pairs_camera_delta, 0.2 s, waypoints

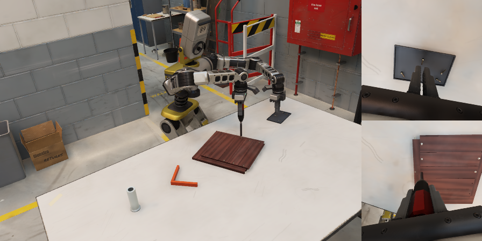R 327 -50 1635, 10 87 49, -33 49 -80, 32. L 612 -68 1907, 12 87 47, 70 -41 58, 6. Base. Camera 982, -11 -87 -49

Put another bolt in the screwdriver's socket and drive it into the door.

R: position x=-2 y=+2 z=+1 rotation rx=-0.3 ry=+0.1 rz=-0.2 grip=-32 | L: position x=+2 y=+13 z=+7 grip=+2 | base forward=-1 left=+0 turn_left=+0.0
